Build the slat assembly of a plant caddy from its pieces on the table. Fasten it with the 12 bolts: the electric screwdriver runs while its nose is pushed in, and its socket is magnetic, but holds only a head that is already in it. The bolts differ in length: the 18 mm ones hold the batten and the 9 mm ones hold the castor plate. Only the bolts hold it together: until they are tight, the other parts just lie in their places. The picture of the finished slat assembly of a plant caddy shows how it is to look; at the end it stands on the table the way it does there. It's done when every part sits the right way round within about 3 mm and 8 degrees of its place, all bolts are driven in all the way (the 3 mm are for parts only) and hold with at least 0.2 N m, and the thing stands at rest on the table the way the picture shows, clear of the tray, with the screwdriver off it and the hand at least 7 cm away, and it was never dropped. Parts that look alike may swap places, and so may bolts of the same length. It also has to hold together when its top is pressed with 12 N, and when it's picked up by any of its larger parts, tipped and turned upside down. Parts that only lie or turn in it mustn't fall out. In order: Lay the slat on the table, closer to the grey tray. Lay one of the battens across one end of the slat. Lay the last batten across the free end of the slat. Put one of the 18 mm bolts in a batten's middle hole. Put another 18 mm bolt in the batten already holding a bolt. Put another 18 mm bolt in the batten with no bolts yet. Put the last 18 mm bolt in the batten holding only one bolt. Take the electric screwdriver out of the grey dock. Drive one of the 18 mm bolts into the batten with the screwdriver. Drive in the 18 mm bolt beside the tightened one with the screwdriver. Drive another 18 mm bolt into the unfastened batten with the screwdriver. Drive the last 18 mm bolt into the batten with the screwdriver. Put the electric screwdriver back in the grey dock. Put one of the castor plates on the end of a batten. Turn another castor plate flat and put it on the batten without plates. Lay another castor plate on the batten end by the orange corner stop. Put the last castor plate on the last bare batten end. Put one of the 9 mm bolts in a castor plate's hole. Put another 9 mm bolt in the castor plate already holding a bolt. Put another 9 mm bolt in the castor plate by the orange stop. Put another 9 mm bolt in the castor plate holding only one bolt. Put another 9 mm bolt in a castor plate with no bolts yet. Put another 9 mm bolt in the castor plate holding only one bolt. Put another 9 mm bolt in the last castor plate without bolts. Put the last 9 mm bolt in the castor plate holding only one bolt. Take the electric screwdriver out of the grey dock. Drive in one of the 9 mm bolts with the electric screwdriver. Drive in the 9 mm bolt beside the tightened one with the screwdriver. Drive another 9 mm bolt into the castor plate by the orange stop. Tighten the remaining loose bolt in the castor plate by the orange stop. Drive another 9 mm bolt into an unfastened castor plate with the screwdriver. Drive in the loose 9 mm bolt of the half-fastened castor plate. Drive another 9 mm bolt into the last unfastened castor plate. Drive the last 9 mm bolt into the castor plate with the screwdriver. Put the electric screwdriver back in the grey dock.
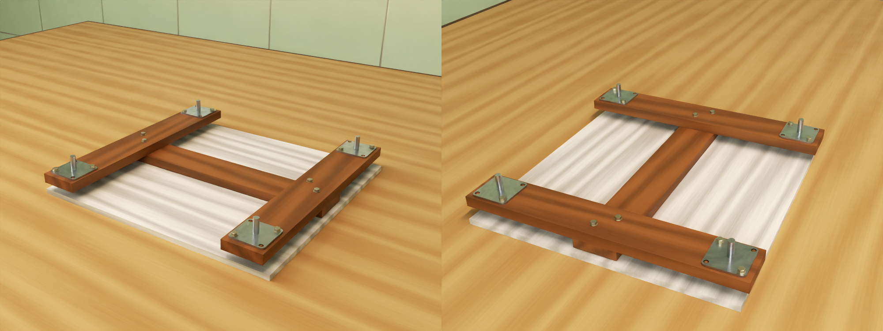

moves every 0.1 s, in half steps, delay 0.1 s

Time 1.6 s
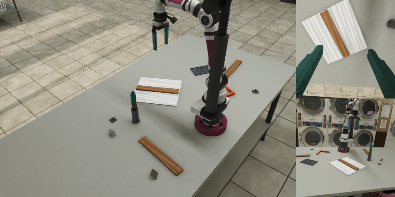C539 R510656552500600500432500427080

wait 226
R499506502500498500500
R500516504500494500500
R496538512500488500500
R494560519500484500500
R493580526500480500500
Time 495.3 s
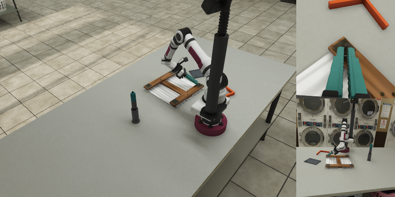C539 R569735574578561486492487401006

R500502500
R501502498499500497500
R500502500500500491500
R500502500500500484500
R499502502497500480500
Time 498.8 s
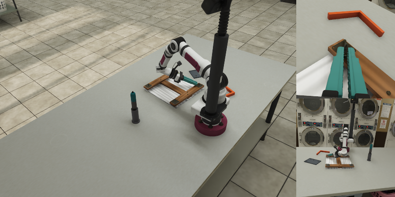C539 R568736574590540485489487401006

hold
hold
hold
hold
hold
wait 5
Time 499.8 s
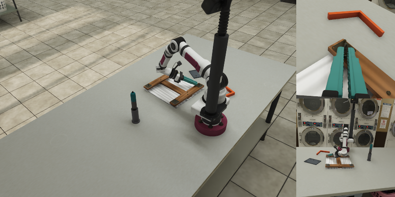C539 R568736574590540485489487401006

hold
hold
hold
hold
hold
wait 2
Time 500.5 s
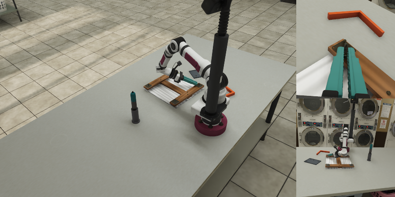C539 R568736574590540485489487401006

hold
hold
hold
hold
hold
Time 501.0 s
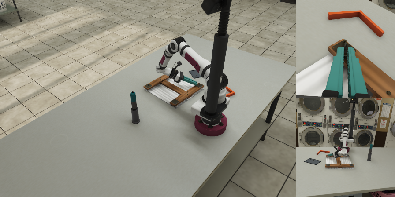C539 R568736574590540485489487401006

hold
hold
hold
hold
hold
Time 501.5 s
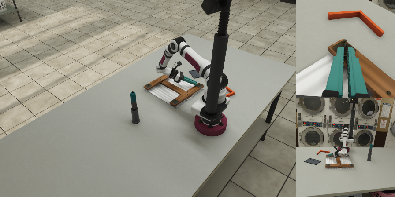C539 R568736574590540485489487401006

hold
hold
hold
hold
hold
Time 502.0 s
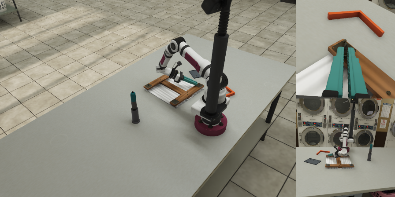C539 R568736574590540485489487401006

hold
hold
hold
hold
hold
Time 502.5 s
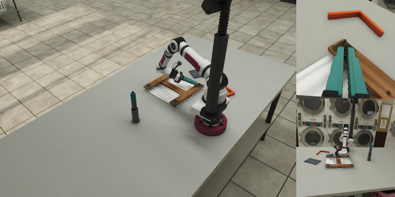C539 R568736574590540485489487401006

hold
hold
hold
hold
hold
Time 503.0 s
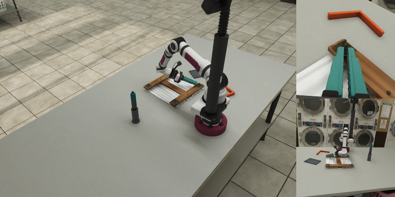C539 R568736574590540485489487401006

hold
hold
hold
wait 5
R500500500500500500514
R500500500500500500504
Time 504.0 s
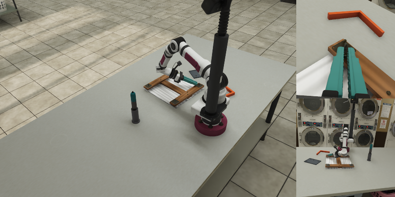C539 R568736574590540485489487401006

hold
R499496502
R498490504
R499480511501502507500
R506476522501504519500
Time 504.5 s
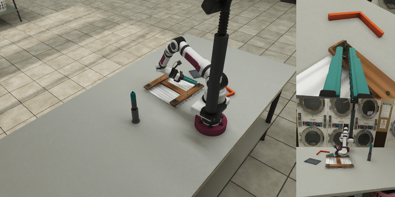C539 R568735575590541485489487401010

R518480542502504538500
R530486557505506553500
R532494567514508562500
R532500567521512566504
R530506566526518564500
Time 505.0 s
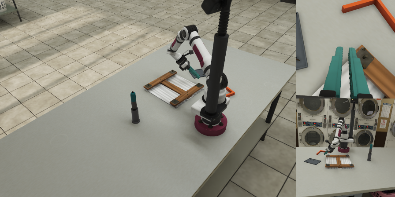C539 R574731588565574484488489401010

R528508565530524562500
R526508562533534557497
R527508560533542552500
R528508558531550548500
R529508556526552544500
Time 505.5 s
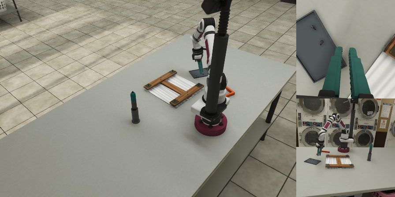C539 R581733604517598497462503407011

R528508549520550538500
R525510541515542531500
R517508527509530521500
R507504513505516512500
R503502504
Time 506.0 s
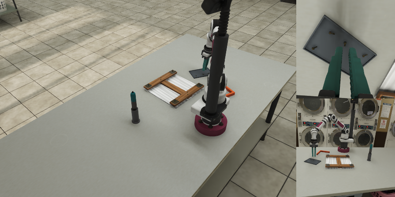C539 R587735614491599509431500427011

R500502500
R500502500500500500500
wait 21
R500500500500500500505
R498504499
R498512499
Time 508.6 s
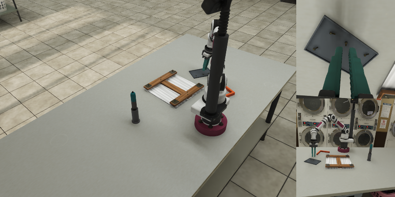C539 R587735614490599510430500428011

R500524500500500500497
R500532500
R499534502
R499530502
R500524500
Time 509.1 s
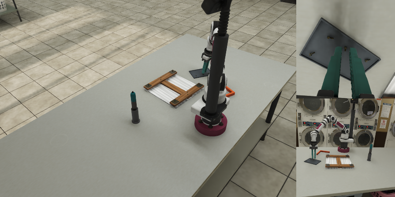C539 R587741614490599510430500428013

R501518498
R500510500
R500506500
hold
R500502500500500500487
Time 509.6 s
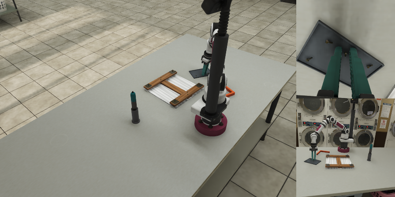C539 R587745614490599510430500428013

hold
hold
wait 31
R498498499
R496492498502502501500
R483482498503508504500
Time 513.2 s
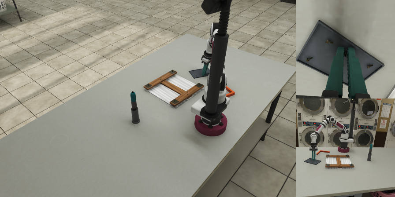C539 R587745614490599510430500428006

R468474496502516508500
R441474491501530514500
R420476488500544521500
R409478483499552527500
R408480480496558532500
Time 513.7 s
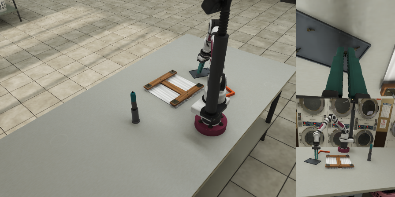C539 R576740613484598515417495444006

R411482479491560534500
R414484478486560534500
R419484477484560534500
R422484476481558535500
R427484476478558536500
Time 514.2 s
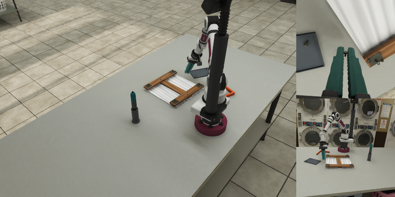C539 R553735607468592520405468494006

R429488475475556534500
R430490473472554535500
R428492473470552534500
R427494472468552535500
R426496469463550535500
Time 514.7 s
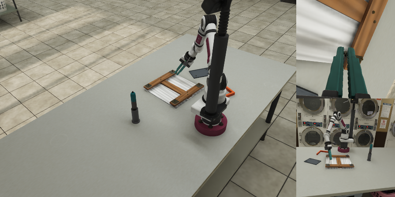C539 R535732601452585521428448547006

R425498466460546535500
R423498465458544536500
R423500462454542534500
R420500459452540533500
R418502453451536532500
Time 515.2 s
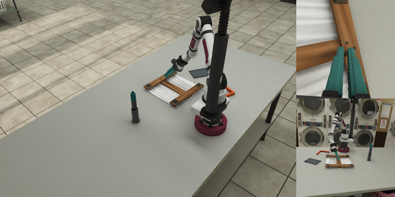C539 R516732592436575515471458586006

R418504451447532530500
R426506453449526527500
R438506459455520524500
R456506472471512516500
R476504485484506509500
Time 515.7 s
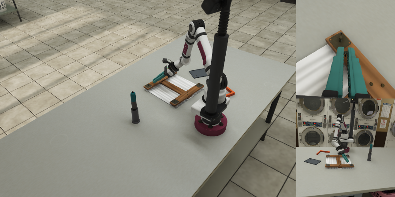C539 R497733581422563504502496600006

R490502493
R496500498
hold
hold
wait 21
R500504500
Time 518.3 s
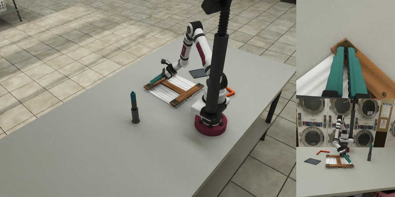C539 R494734579420560502505503600006

R500506500
R500510500
R500512500
R499510502
R499506502
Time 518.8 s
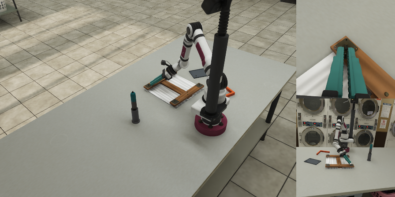C539 R494736579420560502505503600006

R500504500
R500504500501500503500
R500502500502500505500
R500500500501500510500
R500502500500500516500
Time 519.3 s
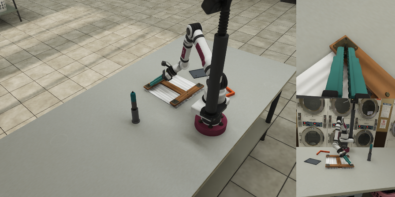C539 R493737579418557503505502600006

R500502500499500522500
R502500501500500525500
R503500499501500523500
R502502501502500517500
R502502501501500512500
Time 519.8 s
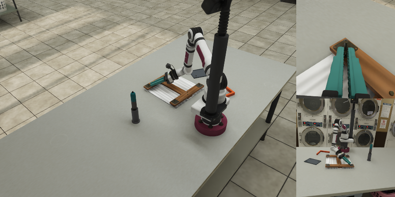C539 R494737579409541503504503600006

hold
hold
hold
hold
R500502500500502500500
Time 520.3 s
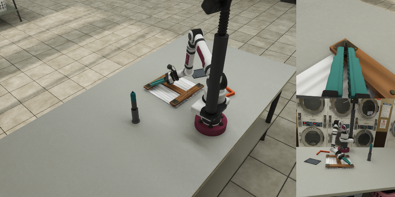C539 R494737579407538503504503600006

hold
hold
hold
hold
hold
hold
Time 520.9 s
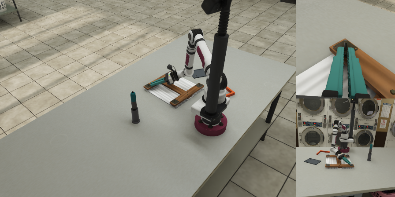C539 R494737579407537503505503600006

hold
hold
hold
hold
hold
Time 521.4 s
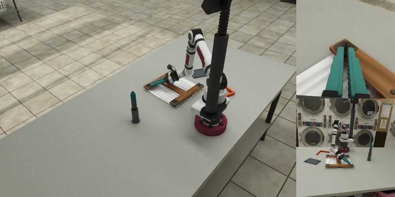C539 R494737579407537503505503600006

hold
hold
hold
hold
hold
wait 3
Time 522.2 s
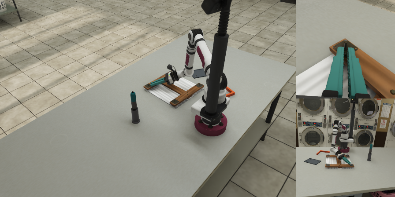C539 R494737579407537503505503600006

hold
hold
hold
hold
hold
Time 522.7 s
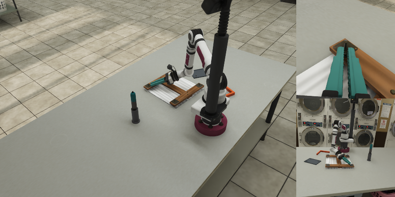C539 R494737579407537503505503600006

hold
hold
R500502500500500500514
R500502500500500500504
R500500500
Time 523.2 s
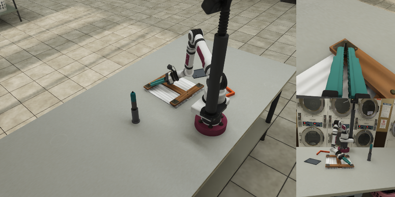C539 R494737579407537503505503600006

R502498501
R503492499501498498500
R510484503505498496500
R517476507512498495500
R530476516527494492500
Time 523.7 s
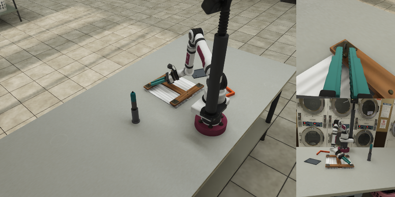C539 R495736579408539503504501600010

R541480525542488486500
R548484533553482481500
R551488537560478478500
R552492538562476474500
R553494536560474473500
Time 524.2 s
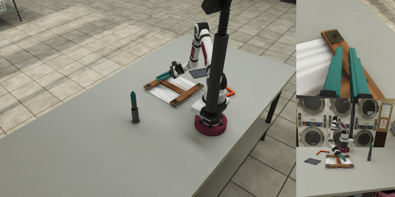C539 R505730586413548509490465593010

R554494534558472472500
R553496533556468471500
R549496531555466471500
R549496531553464470500
R551496528551462469500
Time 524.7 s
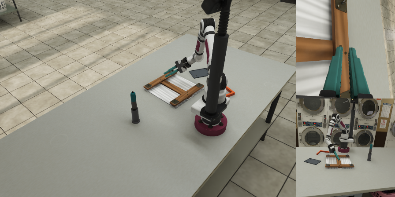C539 R519729594423561516457431557010

R551498528549458468500
R550500525547456468500
R549500522544456469500
R550500520541454470500
R549502520540452469500
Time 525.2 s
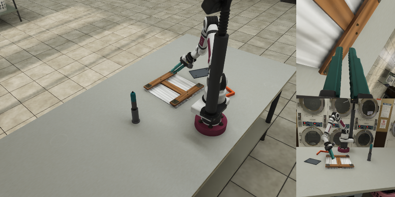C539 R532728601435573519426433504010

R548502521538450468500
R549502522535448469500
R550500520534446471500
R550502520532444470500
R553502520530442471500
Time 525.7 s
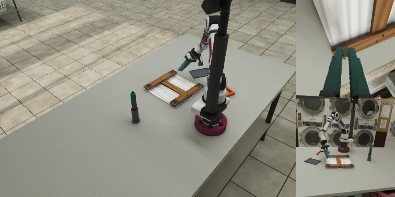C539 R545729606447583517423462449010

R557504517525442470500
R559504516522440471500
R560506519521440470500
R565508519517438473500
R567508518514438474500
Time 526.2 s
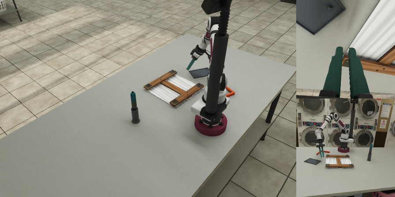C539 R559729611461591513456494410010

R571510516512436474500
R578512515509434475500
R587514515503434477500
R593516517500434479500
R590516515498442483500
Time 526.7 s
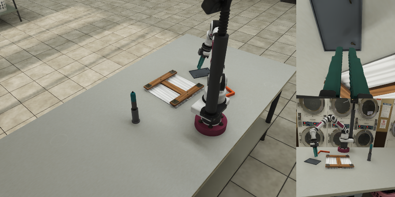C539 R579732615477597503514506401010

R581514510496454486500
R556510505496470491500
R530506503496484495500
R510504503498494499500
R504502502
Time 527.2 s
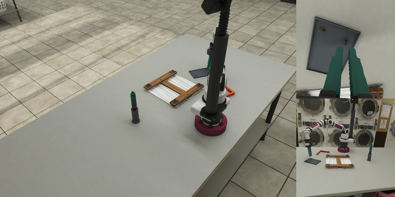C539 R596735617487599493549501413010

R500502500501500498500
hold
R500500500500500500500
hold
hold
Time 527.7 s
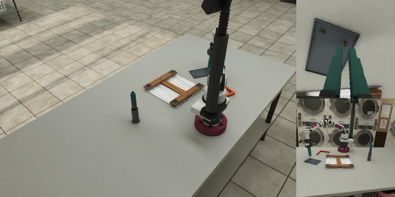C539 R597735617488599493550500413010

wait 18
R498502499
R498506499
R500516500
R500528500500502500500
R499534502
